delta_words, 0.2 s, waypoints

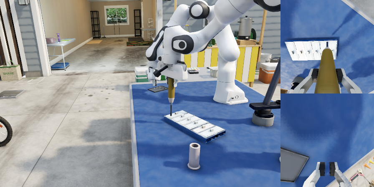R 94 483 1603, 3 93 -36, -38 -32 -87, 9. L 153 330 1108, 0 100 1, -52 -1 85, 35. Camera 1322, -1 33 95, 100 3 0

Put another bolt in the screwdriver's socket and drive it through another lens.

R right 17 down 11 away 45 tipaway 8 ccw 9 tipleft 3 L up 1 close 10
